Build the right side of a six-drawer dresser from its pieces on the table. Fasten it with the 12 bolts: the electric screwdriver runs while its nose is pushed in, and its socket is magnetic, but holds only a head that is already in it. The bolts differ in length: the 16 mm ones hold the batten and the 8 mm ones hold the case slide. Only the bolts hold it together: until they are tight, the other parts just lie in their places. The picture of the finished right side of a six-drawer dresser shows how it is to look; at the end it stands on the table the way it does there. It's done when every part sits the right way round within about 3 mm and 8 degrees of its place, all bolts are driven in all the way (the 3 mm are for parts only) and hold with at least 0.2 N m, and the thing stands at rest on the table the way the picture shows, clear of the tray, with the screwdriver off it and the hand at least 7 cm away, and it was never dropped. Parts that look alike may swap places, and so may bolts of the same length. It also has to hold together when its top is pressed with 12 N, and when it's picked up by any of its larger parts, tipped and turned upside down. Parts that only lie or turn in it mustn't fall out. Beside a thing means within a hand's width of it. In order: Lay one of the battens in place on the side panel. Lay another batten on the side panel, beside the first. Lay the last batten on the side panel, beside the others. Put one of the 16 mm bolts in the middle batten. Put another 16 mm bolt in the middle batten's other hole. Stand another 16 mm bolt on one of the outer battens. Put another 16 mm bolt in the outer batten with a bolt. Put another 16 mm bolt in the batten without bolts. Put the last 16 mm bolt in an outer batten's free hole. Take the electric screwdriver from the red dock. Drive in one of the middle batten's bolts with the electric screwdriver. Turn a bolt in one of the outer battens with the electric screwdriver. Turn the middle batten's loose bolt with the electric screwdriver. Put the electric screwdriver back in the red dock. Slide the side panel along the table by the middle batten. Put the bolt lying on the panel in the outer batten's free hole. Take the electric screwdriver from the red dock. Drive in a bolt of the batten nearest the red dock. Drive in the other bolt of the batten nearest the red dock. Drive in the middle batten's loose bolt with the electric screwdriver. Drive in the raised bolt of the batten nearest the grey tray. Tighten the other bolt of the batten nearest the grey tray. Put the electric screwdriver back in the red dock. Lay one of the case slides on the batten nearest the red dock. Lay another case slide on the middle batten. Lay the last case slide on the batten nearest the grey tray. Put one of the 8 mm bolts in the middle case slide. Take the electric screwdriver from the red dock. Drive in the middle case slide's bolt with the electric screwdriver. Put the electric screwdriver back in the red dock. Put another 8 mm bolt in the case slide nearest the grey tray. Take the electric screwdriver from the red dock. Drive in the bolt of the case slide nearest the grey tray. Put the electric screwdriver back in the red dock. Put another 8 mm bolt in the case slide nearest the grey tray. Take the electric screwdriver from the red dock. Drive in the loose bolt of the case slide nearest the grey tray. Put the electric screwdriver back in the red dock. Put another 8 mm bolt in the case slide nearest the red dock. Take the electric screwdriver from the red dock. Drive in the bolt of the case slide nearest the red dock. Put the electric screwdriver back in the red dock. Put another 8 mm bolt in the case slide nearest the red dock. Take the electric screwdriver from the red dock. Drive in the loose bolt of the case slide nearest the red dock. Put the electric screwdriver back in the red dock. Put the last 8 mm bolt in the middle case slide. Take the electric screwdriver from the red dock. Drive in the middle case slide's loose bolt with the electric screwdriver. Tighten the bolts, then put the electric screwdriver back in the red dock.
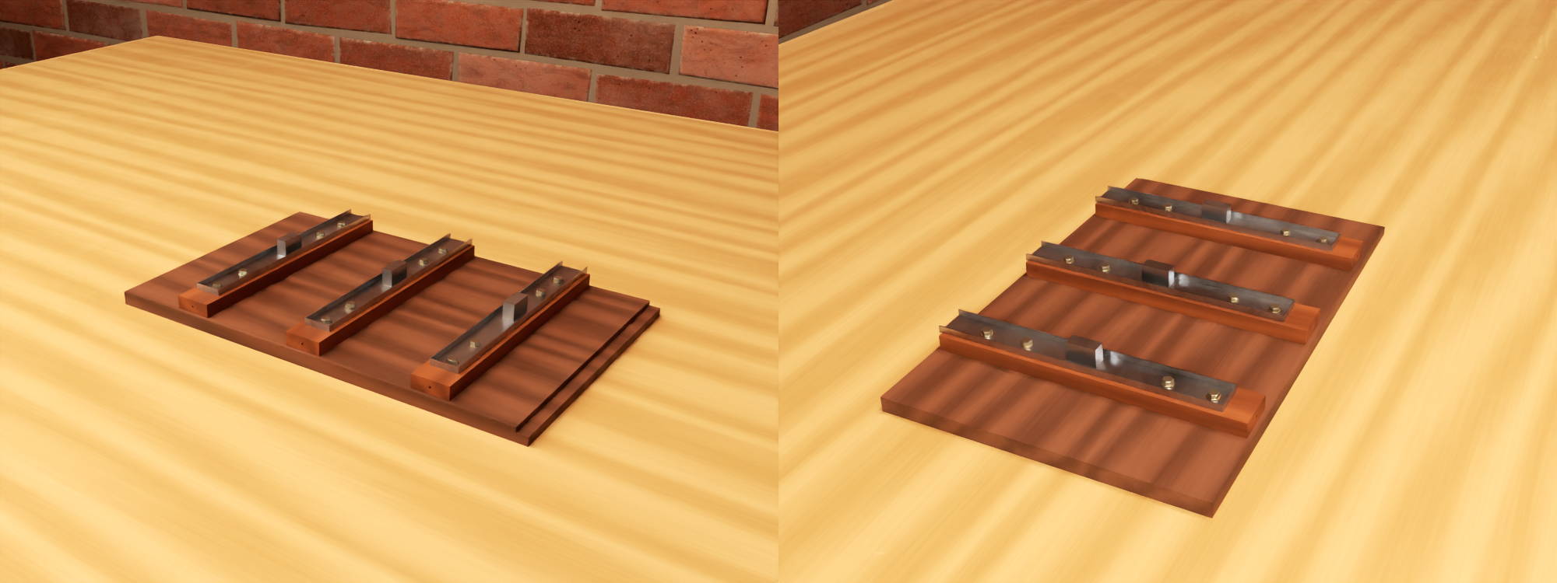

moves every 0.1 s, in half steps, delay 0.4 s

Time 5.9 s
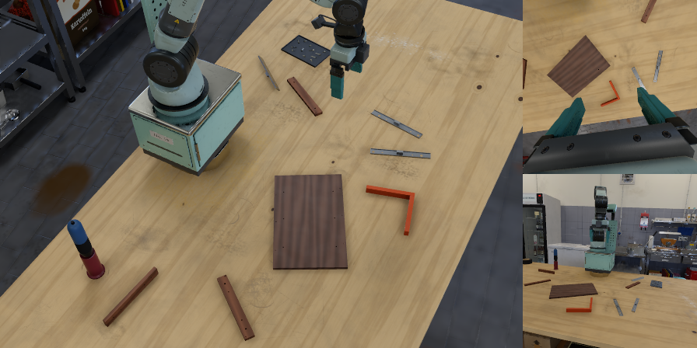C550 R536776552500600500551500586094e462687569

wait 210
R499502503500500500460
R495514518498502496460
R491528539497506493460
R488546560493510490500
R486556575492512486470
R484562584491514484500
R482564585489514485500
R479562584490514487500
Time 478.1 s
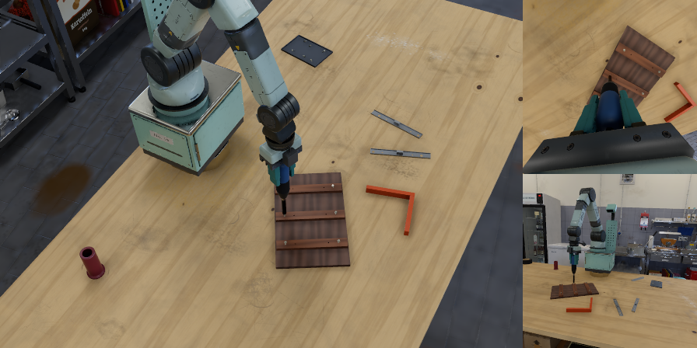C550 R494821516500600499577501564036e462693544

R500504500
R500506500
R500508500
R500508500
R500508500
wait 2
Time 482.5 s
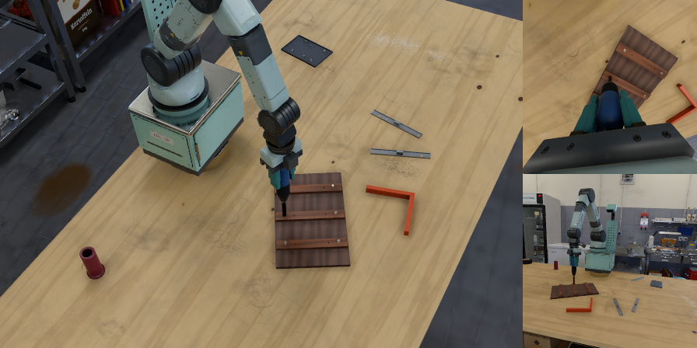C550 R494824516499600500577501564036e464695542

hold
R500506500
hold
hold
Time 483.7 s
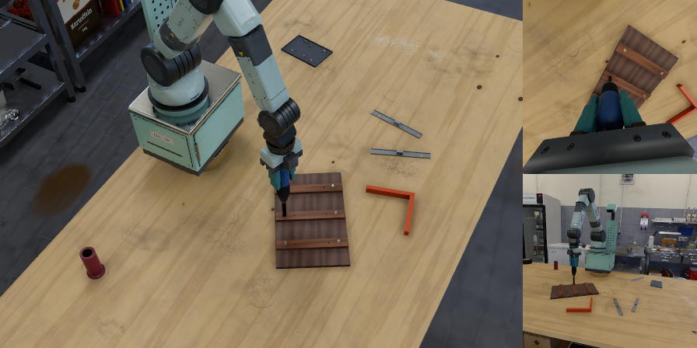C550 R494825516499600500577501564036e464695542

R500506500
hold
hold
hold
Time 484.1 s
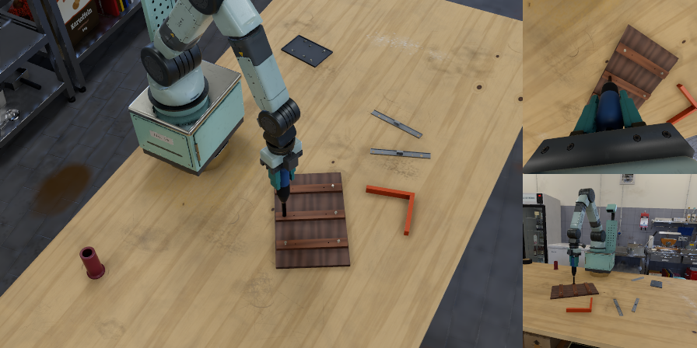C550 R494825516499600500577501564036e464695542

hold
hold
R500506500
R500506500499502498500
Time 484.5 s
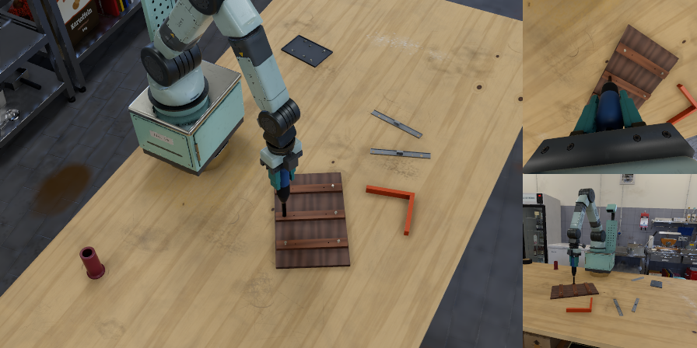C550 R494825516499600500577501564036e464695542

hold
hold
hold
hold
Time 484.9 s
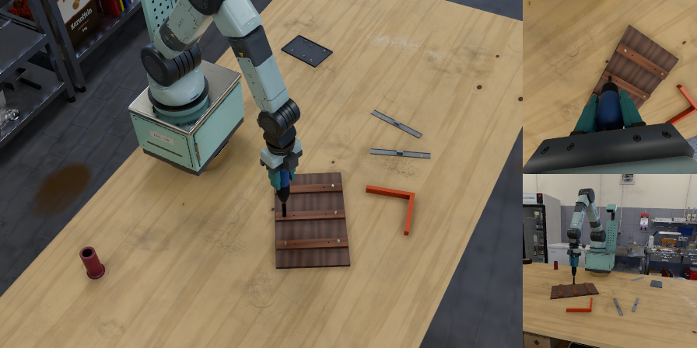C550 R494825516499600500577501564036e464695542

R500506500
hold
hold
hold
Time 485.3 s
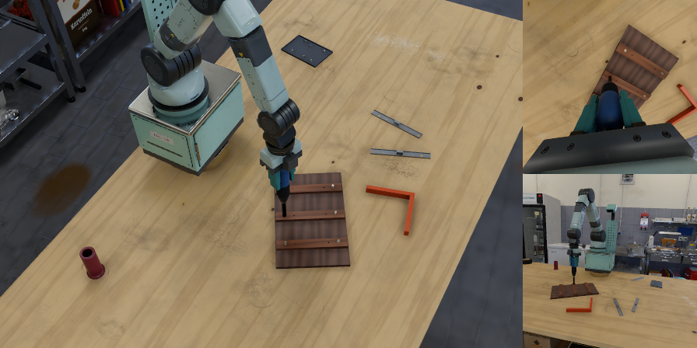C550 R494825516500600500577501564036e464695542

hold
hold
hold
hold
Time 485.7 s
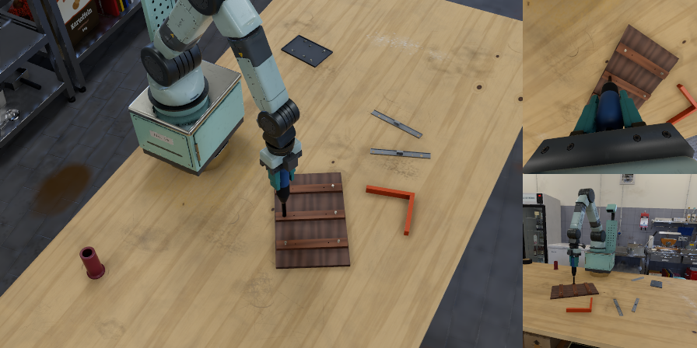C550 R494825516500600500577501564036e464695542

Re516504510
hold
hold
hold
hold
